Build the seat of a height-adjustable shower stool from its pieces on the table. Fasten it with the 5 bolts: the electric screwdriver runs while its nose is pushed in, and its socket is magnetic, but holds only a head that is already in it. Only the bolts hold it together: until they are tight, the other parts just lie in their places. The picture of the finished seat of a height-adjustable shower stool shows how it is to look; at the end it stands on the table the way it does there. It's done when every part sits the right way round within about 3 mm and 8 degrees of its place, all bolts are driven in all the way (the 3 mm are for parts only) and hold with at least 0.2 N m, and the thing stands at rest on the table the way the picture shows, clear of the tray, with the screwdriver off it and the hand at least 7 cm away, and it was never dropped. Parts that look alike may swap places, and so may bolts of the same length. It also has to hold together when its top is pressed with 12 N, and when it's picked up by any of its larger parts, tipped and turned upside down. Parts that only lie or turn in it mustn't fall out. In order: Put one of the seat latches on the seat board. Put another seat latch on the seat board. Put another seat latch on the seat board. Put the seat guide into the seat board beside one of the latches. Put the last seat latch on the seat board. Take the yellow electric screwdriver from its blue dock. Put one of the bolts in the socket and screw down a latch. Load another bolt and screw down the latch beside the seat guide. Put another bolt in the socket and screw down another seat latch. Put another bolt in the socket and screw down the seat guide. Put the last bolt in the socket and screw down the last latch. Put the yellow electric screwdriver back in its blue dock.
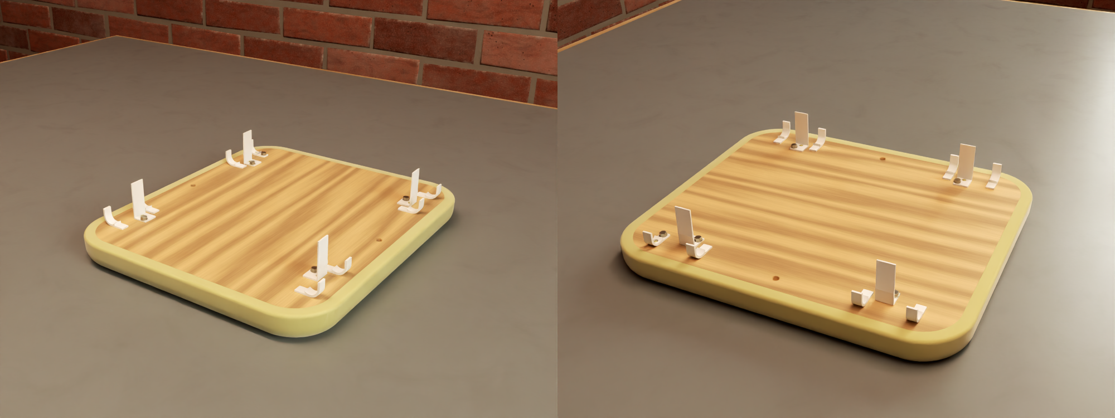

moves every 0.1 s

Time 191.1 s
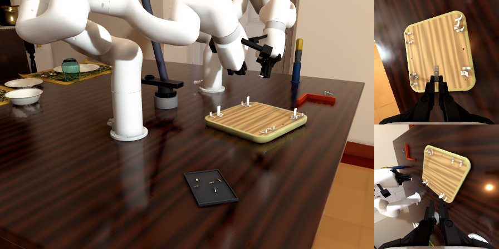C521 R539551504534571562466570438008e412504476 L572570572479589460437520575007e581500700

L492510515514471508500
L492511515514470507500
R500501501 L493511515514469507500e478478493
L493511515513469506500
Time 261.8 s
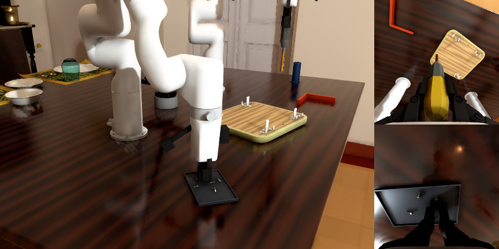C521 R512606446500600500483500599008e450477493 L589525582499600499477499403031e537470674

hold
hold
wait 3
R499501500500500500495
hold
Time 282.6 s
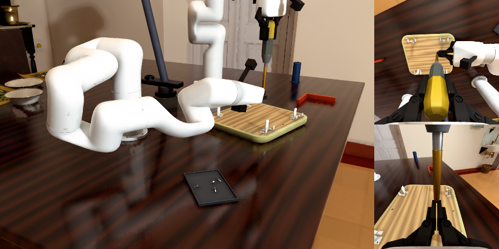C521 R561578530567524571573500431002e426562457 L563530534499600500422500437031e532479634

L500499500499531500500
L500498499499530500500
L500498499499531500500
L499499499499530500500
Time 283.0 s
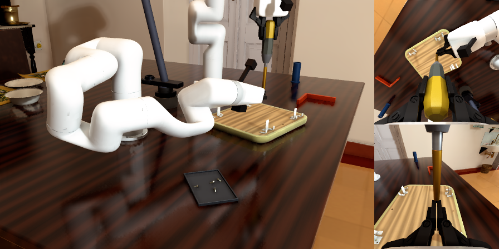C521 R561578530567524571573500431002e426562457 L563530534500600500403500477031e533479634

L499499499499530500500
L500499499499519501500
L500499499499503501500
L499499499499496500500
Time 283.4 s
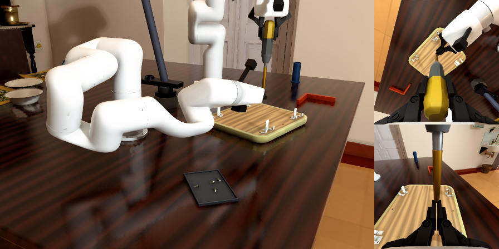C521 R561578530567524571573500431002e426562457 L563530534500600500400500496031e533479634

L499499499499497500500
hold
hold
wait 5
R500501501500500500514
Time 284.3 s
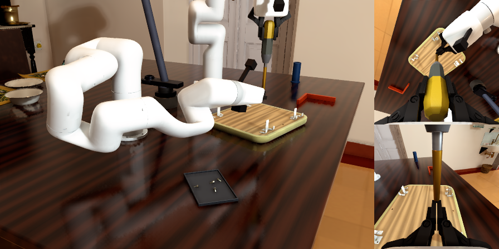C521 R561578530567524571573500431002e426562458 L563530533500600500400500495031e533479634

R500501501500500500508
hold
hold
hold
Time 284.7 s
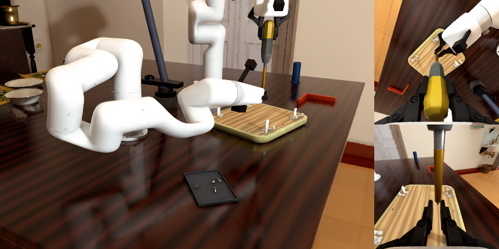C521 R561578531567524571573500431014e426562457 L563530533499600499400499495031e533479635

hold
hold
hold
hold
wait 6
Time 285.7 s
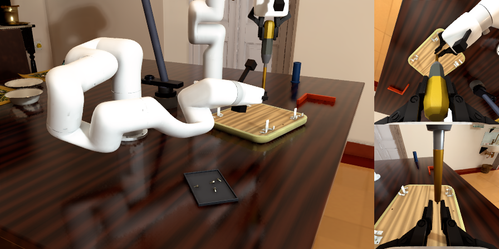C521 R561578531567524571573500431014e426562457 L563530533500600499400500495031e533479635

hold
hold
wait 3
R499499499
R497499497 L501497501
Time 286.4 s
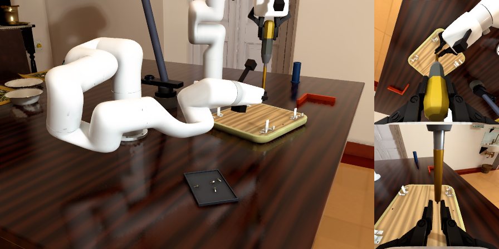C521 R560578530567524571573500431014e426562458 L563530533500600499400499495031e533479635

R493498492 L503494503
R487497486 L506492507
R483495481499499500500e470498515 L505493511
R482493481496498501500 L498499516
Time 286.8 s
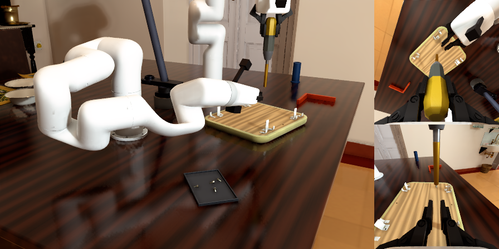C521 R555576524566525571573500432014e417562462 L565528537500600499400500495031e534478637

R486494485492495502500 L487505518500501500500
R495499496486491503500 L471513518500502500500
R506504507481486504500 L460518518
R515507518477482506500 L452521518501502499500
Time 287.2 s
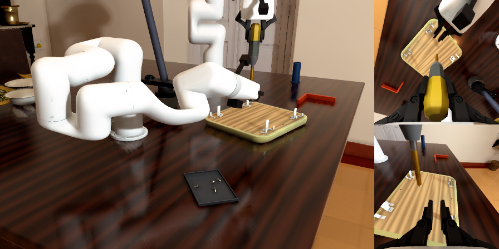C521 R554577524554543572583490445014e418555460 L552535544500600499400500497031e531473647

R520509520476479507500 L453521518500502499500
R521509524477476506500 L454522517500502500500
R520510522479475507500 L460522514
R520508522482473507500 L468521511500501500500
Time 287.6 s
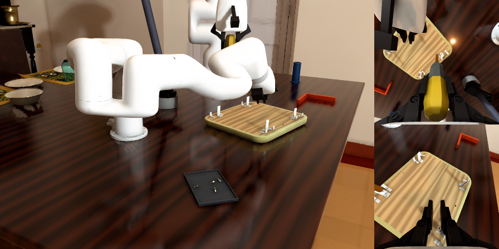C521 R563581533524570567597486481014e447540451 L534544551500600499400500499031e530471656

R521507522484472508500 L477519508
R520510521487472509500 L489514504
R517511520491474508500 L497508501
R512518514494481506500
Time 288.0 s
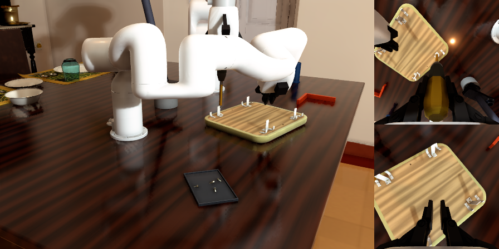C521 R571585541491581558598496521014e478532457 L530550552500600499400500499031e529471658

R508523509496488504500
R504527504498494502500 L500498500
R501526501499498501500
R500522500 L500499500
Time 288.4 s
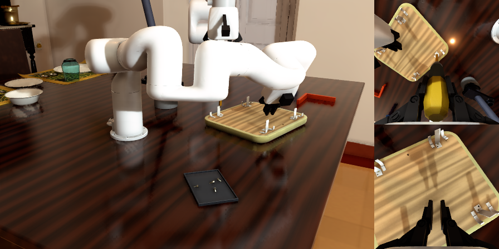C521 R572596543483582554596500529014e488534461 L530550552500600499400500499031e529471658

R500514501
R500510499
R500506500
hold
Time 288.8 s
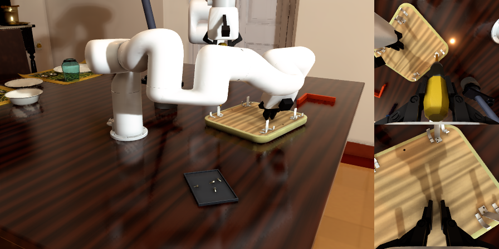C521 R572599543484582554596500529014e488536461 L530550552500600499400500499031e529471658

R500502500
hold
hold
hold
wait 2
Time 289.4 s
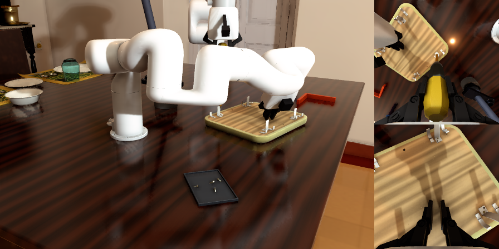C521 R572599543484582554596500529014e488536461 L530550552500600499400500499031e529471658

hold
hold
hold
hold
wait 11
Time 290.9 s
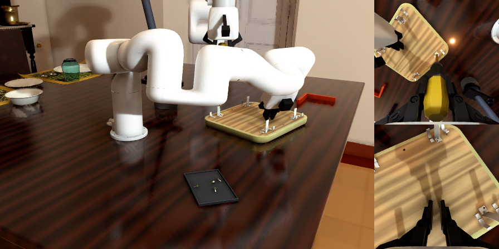C521 R572599543484582554596500529014e488536461 L530550552500600499400500499031e529471658

hold
hold
hold
hold
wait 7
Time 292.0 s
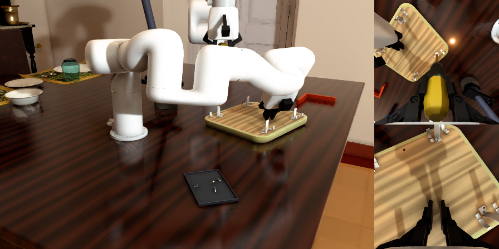C521 R572599543484582554596500529014e488536461 L530550552500600499400500499031e529471658

hold
hold
hold
hold
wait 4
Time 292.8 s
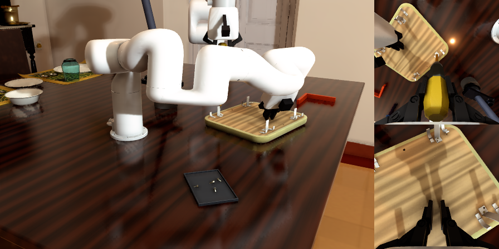C521 R572599543484582554596500529014e488536461 L530550552500600499400500499031e529471658

hold
hold
hold
hold
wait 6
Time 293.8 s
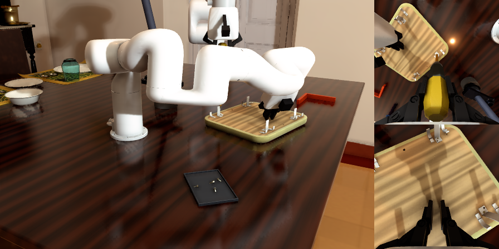C521 R572599543484582554596500529014e488536461 L530550552500600499400500499031e529471658

hold
hold
hold
hold
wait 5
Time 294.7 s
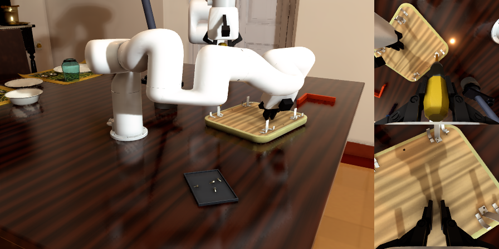C521 R572599543484582554596500529014e488536461 L530550552500600499400500499031e529471658

hold
hold
hold
hold
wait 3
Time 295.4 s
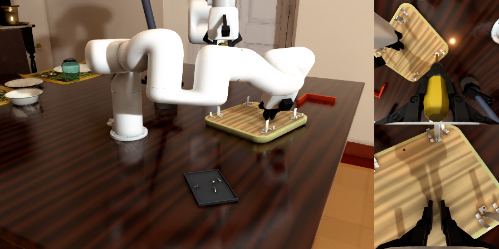C521 R572599543484582554596500529014e488536461 L530550552500600499400500499031e529471658

hold
hold
hold
hold
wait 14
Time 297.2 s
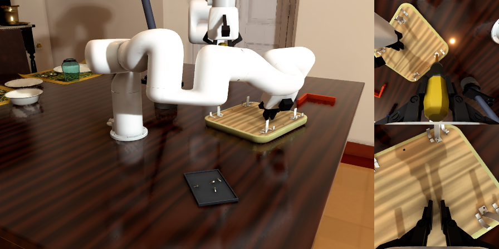C521 R572599543484582554596500529014e488536461 L530550552500600499400500499031e529471658

hold
hold
hold
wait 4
L500503500
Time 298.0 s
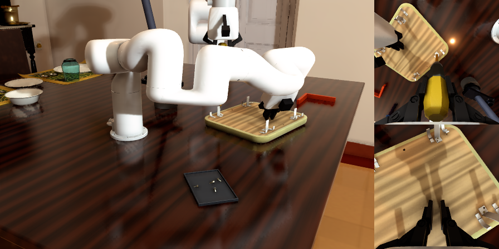C521 R572599543484582554596500529014e488536461 L530550552500600499400500499031e529471658

L500508501
L501514502
L501515501
L500512500
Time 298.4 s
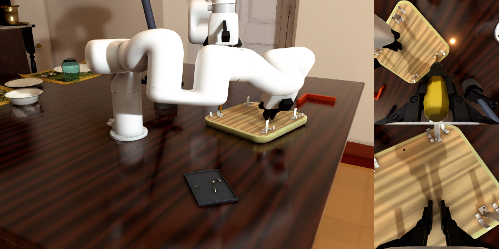C521 R572599543484582554596500529014e488536461 L530555553500600499400500499031e529471657

L499507500
L500502500
hold
hold
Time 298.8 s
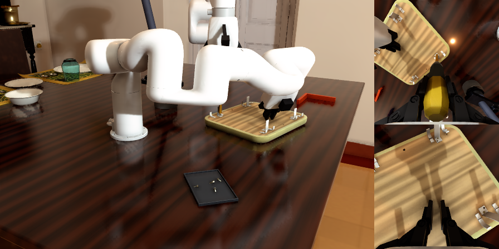C521 R572599543484582554596500529014e488536461 L530558553500600499400500499031e529471657

L500499500
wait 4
L500499500
L500500500500501500500
L500500500500508500500
L500501501500515500500
L500501500500519500500
